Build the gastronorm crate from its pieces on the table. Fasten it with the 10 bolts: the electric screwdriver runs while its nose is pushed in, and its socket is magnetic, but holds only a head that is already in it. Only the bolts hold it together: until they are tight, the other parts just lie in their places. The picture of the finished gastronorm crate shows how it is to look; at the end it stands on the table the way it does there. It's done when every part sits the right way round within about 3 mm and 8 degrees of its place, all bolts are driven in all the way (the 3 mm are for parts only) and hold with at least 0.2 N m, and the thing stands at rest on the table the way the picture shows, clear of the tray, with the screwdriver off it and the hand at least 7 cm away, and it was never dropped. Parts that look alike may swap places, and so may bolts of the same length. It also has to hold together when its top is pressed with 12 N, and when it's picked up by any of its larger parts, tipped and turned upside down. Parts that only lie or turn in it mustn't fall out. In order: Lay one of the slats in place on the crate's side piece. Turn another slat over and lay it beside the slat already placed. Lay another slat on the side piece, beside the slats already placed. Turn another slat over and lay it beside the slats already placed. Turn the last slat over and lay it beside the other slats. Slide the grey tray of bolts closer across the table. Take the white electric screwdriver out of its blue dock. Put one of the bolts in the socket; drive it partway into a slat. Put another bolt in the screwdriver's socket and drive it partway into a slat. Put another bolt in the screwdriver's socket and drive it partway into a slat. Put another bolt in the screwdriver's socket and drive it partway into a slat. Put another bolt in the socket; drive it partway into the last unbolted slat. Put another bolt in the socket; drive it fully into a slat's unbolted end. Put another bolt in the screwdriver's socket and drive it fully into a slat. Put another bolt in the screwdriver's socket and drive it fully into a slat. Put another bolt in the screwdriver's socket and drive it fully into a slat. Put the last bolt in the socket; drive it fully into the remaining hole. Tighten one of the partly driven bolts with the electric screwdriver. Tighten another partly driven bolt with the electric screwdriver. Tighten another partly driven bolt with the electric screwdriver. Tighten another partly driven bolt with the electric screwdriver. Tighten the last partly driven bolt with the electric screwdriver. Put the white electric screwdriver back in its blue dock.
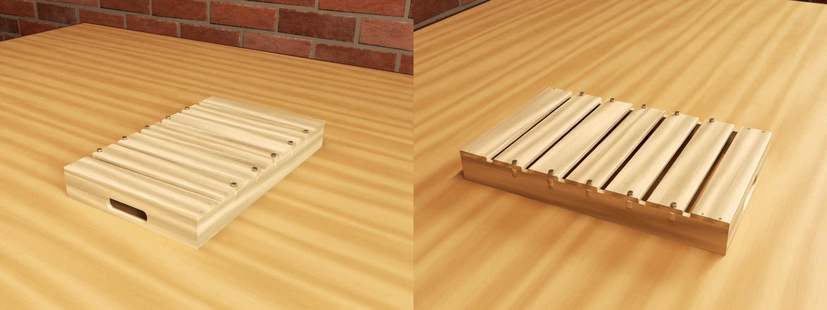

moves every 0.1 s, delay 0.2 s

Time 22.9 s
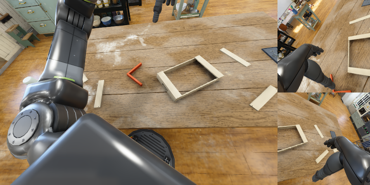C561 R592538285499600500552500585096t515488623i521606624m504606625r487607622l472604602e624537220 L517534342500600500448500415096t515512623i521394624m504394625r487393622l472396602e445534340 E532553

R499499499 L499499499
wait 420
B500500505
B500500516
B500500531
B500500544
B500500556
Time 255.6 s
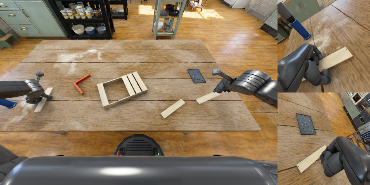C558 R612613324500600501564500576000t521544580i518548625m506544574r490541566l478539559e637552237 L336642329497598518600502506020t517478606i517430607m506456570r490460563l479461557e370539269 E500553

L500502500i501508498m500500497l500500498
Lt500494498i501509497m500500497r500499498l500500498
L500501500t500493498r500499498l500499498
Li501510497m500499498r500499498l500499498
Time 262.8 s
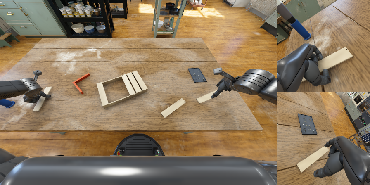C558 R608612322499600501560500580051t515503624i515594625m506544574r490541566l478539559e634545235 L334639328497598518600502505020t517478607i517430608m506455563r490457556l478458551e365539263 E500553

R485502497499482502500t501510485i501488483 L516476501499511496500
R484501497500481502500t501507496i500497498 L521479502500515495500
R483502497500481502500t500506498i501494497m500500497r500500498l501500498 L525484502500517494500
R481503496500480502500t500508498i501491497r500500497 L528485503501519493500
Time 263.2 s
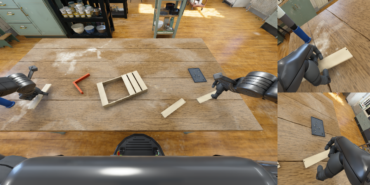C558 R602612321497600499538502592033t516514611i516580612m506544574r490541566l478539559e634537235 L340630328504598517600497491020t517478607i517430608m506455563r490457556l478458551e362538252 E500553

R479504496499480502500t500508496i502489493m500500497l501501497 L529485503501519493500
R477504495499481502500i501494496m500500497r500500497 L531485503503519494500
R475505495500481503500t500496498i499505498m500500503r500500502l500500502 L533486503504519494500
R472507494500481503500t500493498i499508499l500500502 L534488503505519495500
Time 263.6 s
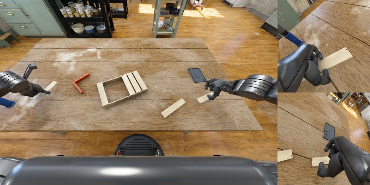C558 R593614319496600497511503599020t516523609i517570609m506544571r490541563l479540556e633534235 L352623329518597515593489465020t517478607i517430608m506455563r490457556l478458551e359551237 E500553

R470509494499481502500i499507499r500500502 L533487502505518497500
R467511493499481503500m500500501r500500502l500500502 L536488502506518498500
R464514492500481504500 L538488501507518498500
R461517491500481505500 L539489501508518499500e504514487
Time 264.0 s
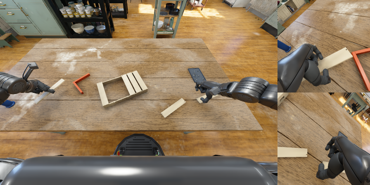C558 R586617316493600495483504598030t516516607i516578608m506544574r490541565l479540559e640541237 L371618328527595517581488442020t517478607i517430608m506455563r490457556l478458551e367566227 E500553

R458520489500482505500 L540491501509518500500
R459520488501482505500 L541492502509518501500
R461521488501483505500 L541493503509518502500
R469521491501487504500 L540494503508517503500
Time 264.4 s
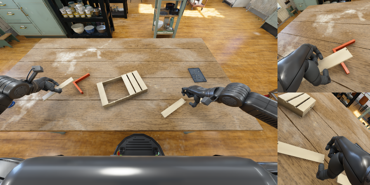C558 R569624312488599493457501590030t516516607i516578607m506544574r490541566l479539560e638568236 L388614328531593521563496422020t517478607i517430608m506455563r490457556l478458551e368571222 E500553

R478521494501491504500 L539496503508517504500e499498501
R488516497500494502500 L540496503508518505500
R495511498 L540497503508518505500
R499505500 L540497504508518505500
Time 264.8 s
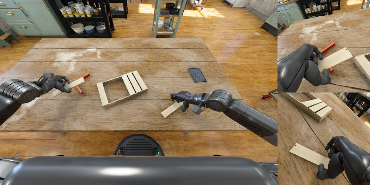C558 R554633309485598492445498584030t516516607i516578607m506544574r490541566l479539560e628580236 L399613331531592523541509409020t517478607i517430608m506455563r490457556l478458551e362572225 E500553

R500502500500500501500 L539499505507518505500
L537500505506518506500
L535501505505518506500
L534502505504518505500
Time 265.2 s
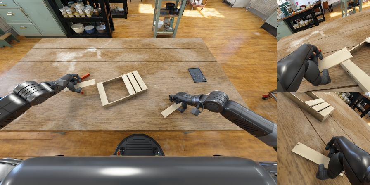C558 R558634308484598492444498583030t516516607i516578607m506544574r490541566l479539560e634580236 L420611331530592525516521404020t517478607i517430608m506455563r490457556l478458551e367567229 E500553

L533503505503518505500
L533504505502518505500
L532503505502519505500
L531503506502520505500
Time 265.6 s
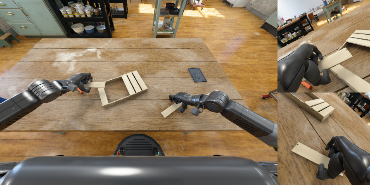C558 R553634308484598492445498583030t516516607i516578607m506544574r490541566l479539560e628581236 L429614334528594521488525404020t517478607i517430608m506455563r490457556l478458551e363573239 E500553

L530504507501520505500
L529505507500519504500
L528505507500519503500
L527505506500519503500
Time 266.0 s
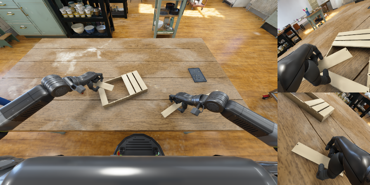C558 R553634308484598492445498583030t516516607i516578607m506544574r490541566l479539560e628581236 L441616337527595515460525412020t517478607i517430608m506455563r490457556l478458551e367581249 E500553

L526506506499520503500
L525505506499520503500
L525505508498520503500
L525505508498519502500
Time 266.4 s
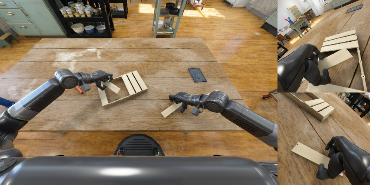C558 R553634308484598492445498583030t516516607i516578607m506544574r490541566l479539560e628581236 L452618339526596506436522426020t517478607i517431608m506455563r490457556l478458551e374587260 E500553

L525506508498519502500
L523508507498518501500
L522509507498518501500
L517511505498515501500
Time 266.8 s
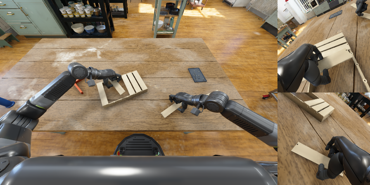C558 R553634308484598492445498583030t516516607i516578607m506544574r490541566l479539560e628581235 L462621341523597497418518445020t517478607i517431608m506455563r490457556l478458551e383591272 E500553

L512511503499510501500
L506511502499505500500
L502509501500502500500
hold
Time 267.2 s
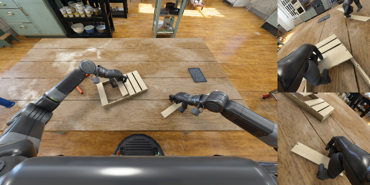C558 R553634308484598492445498583030t516516607i516578607m506544574r490541566l479539560e628581235 L468626343521597491410516459020t517478607i517431608m506455563r490457556l478458551e390594278 E500553

hold
hold
hold
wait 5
Lt499493497
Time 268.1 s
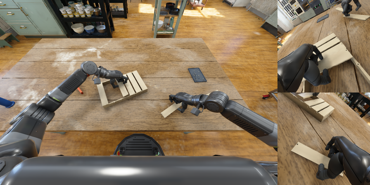C558 R553634308484598492445498583030t516516607i516578607m506544574r490541566l479539560e628581235 L468627343521597491410516459020t517478607i517431608m506455563r490457556l478458551e390594278 E500553

hold
hold
hold
hold
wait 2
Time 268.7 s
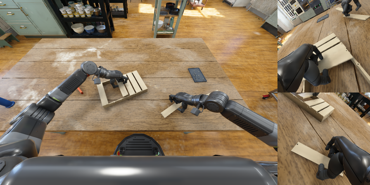C558 R553634308484598492445498583030t516516607i516578607m506544574r490541566l479539560e628581235 L468627343521597491410516459020t516478607i517430608m506455563r490457556l478458551e390594278 E500553

hold
hold
hold
Lt500493497
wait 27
Lt501493497
hold
hold
hold
hold
hold
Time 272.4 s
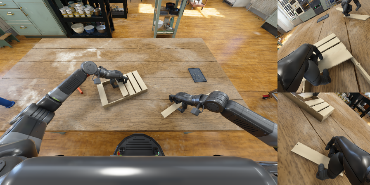C558 R553634308484598492445498583030t516516607i516578607m506544574r490541566l479539560e628581235 L468627343521597491410516459020t517478607i517431608m506455563r490457556l478458551e390594278 E500553

hold
Lt499493497
hold
hold
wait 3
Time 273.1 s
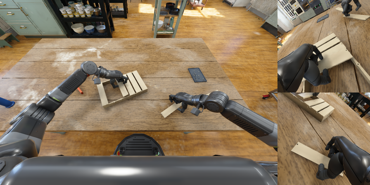C558 R553634308484598492445498583030t516516607i516578607m506544574r490541566l479539560e628581235 L468627343521597491410516459020t517478607i517430608m506455563r490457556l478458551e390594278 E500553

hold
L500500500
L500501499498500499500
L500503499497501498500
L500504499496501498500
L501505499496500498500
L501506499
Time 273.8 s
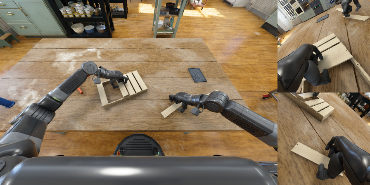C558 R553634308484598492445498583030t516516607i516578607m506544574r490541566l479539560e628581235 L468628343523597488410516459020t517478607i517430608m506455563r490457556l478458551e391595279 E500553

L500505499
L499503499
L499501499
hold
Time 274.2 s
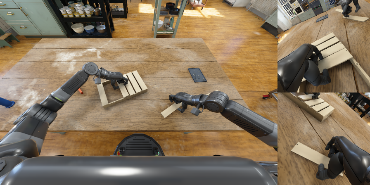C558 R553634308484598492445498583030t516516607i516578607m506544574r490541566l479539560e628581235 L468631342524596485410516459020t517478607i517430608m506455563r490457556l478458551e392596278 E500553

Lt500495498i501506498
Lt500499500i500501500
Lt500501500i500499500
Lt500502500i500498500
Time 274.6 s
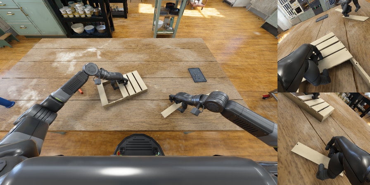C558 R553634308484598492445498583030t516516607i516578607m506544574r490541566l479539560e628581235 L468631342524596485410516459020t517478607i517430608m506455563r490457556l478458551e391596278 E500553

Lt500503500i500497500
Lt500501500m500501503r500501503l500501502
Lm500501507r500501505l500501504
Li500499499m500502508r500501505l500501504
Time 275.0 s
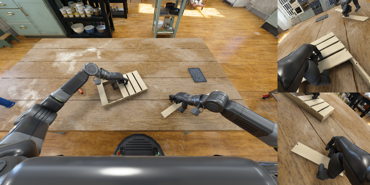C558 R553634308484598492445498583030t516516607i516578607m506544574r490541566l479539560e628581235 L468631342524596485410516459024t517480607i517428608m506455564r490458557l478458551e391596278 E500553

Lm500500507r500501506l500501505
Lm500500504r500501505l500501504
Lt499502500i499498500m500500503l500501504
hold
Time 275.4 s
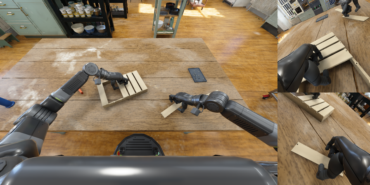C558 R553634308484598492445498583030t516516607i516578607m506544574r490541566l479539560e628581235 L468631342524596485410516459023t517479607i517427607m506456573r490459564l478460557e391596278 E500553

Lm500500501r500500501
Li500499500
hold
L500497499
L500492499t500502500i500499500
L500483500
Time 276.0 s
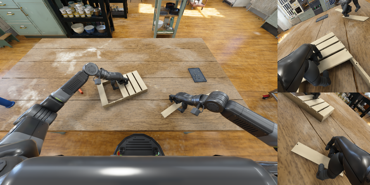C558 R553634308484598492445498583030t516516607i516578607m506544574r490541566l479539560e628581235 L468631342524596485410516459026t516481607i516425608m506457574r490459566l478461559e391596278 E500553

L500478500t500502500i500498500
L500478500
L500483499t500501500
L500490499
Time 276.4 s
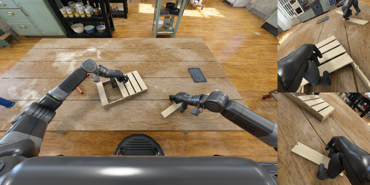C558 R553634308484598492445498583030t516516607i516578607m506544574r490541566l479539560e628581235 L468623342524596485410516459029t516483607i516423608m506457574r490459566l478461559e391593280 E500553

hold
hold
hold
hold
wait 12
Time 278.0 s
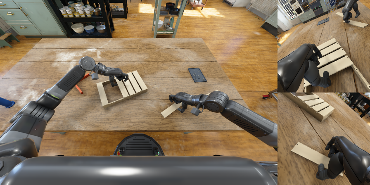C558 R553634308484598492445498583030t516516607i516578607m506544574r490541566l479539560e628581235 L468621342524596485410516459029t516484607i516423608m506457574r490459566l478461559e390592280 E500553

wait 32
R500500499
R500502499
R500505498
R499508498
R500510498
R500509498
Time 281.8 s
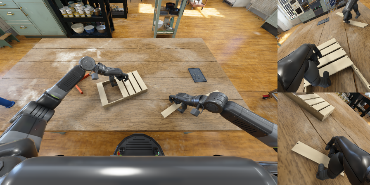C558 R553637308484598492445498583030t516516607i516578607m506544574r490541566l479539560e627581235 L468621342524596485410516459029t516484607i516423608m506457574r490459566l478461559e390592280 E500553

R500508498
R500505500
R500503500
hold
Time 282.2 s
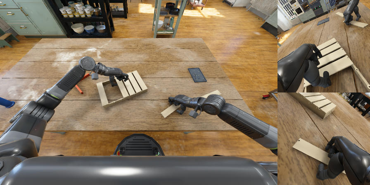C558 R553640307484598492445498583030t516516607i516578607m506544574r490541566l479539560e627583234 L468621342524596485410516459029t516484607i516423608m506457574r490459566l478461559e390592280 E500553

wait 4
Rt499500500
Rt499501500
R500501500t500505499i500495500
hold
Rt501506500i501495500
Ri501495500
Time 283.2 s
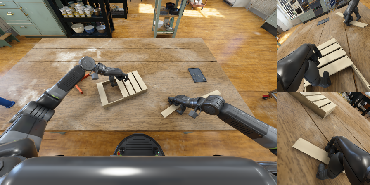C558 R553641308484598492445498583027t516518606i516576608m506544574r490541566l479539560e627583234 L468621342524596485410516459029t516484607i516423608m506457574r490459566l478461559e390592280 E500553

R499499500i501495500
Ri500495500
R499500500t500498500i500499500
Rt499501499i500497499m500500499r500500499l500500499
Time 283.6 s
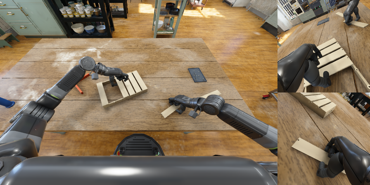C558 R553641308484598492445498583021t517522607i517570608m506544574r490541566l479539560e627583234 L468621342524596485410516459029t516484607i516423608m506457574r490459566l478461559e390592280 E500553

Rt500502499m500500497r500500497l500500497
R500501499t500504499i501496499
Rt500504499m500500497r500500497
Rt500504499i501495498m500500497r500500497l500500498
Rt500505499i501494498m500500497l500500498
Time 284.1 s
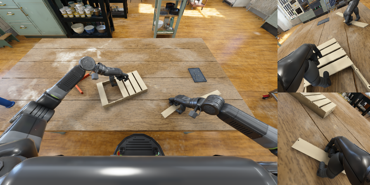C558 R553641308484598492445498583020t517522606i517570608m506544571r491541563l479539557e627583234 L468621342524596485410516459029t516484607i516423608m506457574r490459566l478461559e390592280 E500553

Ri501493498m500500497r499500497l500501498
Rt500506498i501492497m500500497l500501498
R499500500m500500497r500501497l500501498
Rt500507498i501491497m500500497l500501498
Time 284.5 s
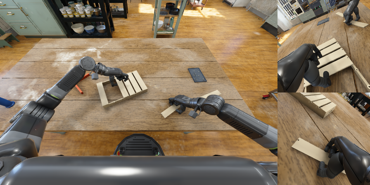C558 R553641308484598492445498583020t517522606i517570608m506544567r490541560l479540555e627583234 L468621342524596485410516459029t516484607i516423608m506457574r490459566l478461559e390592280 E500553

R499501500r500501498l500501498
Rm500501498r500501498l500501498
Rm500501498
hold
Rr499501499l500500499
hold
